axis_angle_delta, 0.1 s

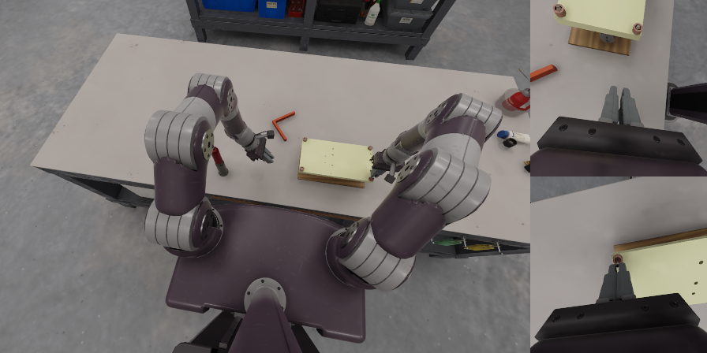R 427 -371 131, -1 1 -100, 0 100 1, 5. L 434 59 112, -1 -56 -83, -100 0 1, 9. Base. Camera 2 8 930, 39 6 -92, 16 -99 0

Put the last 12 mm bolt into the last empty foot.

right position: 0.0 0.0 -0.3; gripper: 0.0
left position: 0.0 0.0 0.0; gripper: 1.0
base: 0.0 0.0 0.0
